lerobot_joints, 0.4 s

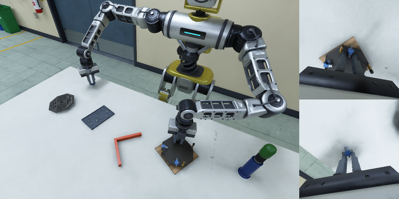R joints 54 95 -89 95 -89 55 -61, 279 -539 31, -1 1 -100, 88 -48 -1, 14. L joints 60 31 -82 97 -116 86 -98, 419 109 36, 0 0 -100, -30 95 0, 19. Torso joints 410. Base. Camera 842 157 658, -66 -32 -68, -47 88 4
{"right_j1.pos": 53.6, "right_j2.pos": 94.8, "right_j3.pos": -89.2, "right_j4.pos": 94.8, "right_j5.pos": -89.3, "right_j6.pos": 54.6, "right_j7.pos": -61.5, "right_grip.pos": 13, "left_j1.pos": 60.5, "left_j2.pos": 31.3, "left_j3.pos": -81.8, "left_j4.pos": 97.0, "left_j5.pos": -115.7, "left_j6.pos": 85.7, "left_j7.pos": -97.8, "left_grip.pos": 17, "t1.pos": 410.4, "forward.pos": 0.0, "left.pos": 0.0, "turn_left.pos": 0.0}

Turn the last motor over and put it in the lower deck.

{"right_j1.pos": 56.0, "right_j2.pos": 92.5, "right_j3.pos": -84.0, "right_j4.pos": 96.6, "right_j5.pos": -80.3, "right_j6.pos": 66.5, "right_j7.pos": -43.5, "right_grip.pos": 0, "left_j1.pos": 61.2, "left_j2.pos": 31.6, "left_j3.pos": -81.3, "left_j4.pos": 98.0, "left_j5.pos": -114.9, "left_j6.pos": 86.8, "left_j7.pos": -97.0, "left_grip.pos": 17, "t1.pos": 410.5, "forward.pos": -0.3, "left.pos": 0.0, "turn_left.pos": 0.0}
